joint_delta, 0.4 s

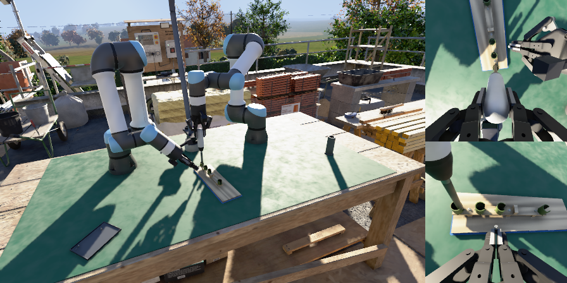R joints 9 5 155 176 50 97, 330 -83 71, 11 67 -74, 98 6 20, 2. L joints 49 -1 111 111 90 49, 261 -19 212, 2 -1 -100, 0 -100 1, 31. Camera 1313 -317 676, -85 29 -43, 35 94 -5

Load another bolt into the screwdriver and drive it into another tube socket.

R539637495659478601498 L500500507510500499490
